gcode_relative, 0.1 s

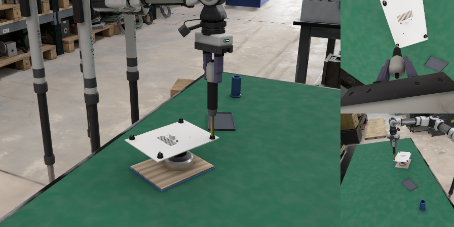R 726 -378 280, 6 -8 -100, -86 50 -9, 35. Base. Camera 1157 -1436 670, -43 81 -40, 88 47 -1

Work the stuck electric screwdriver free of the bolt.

G91 G1 X1.4 Y-1.0 Z1.0 A0.4 B0.6 C-0.5 S24.6
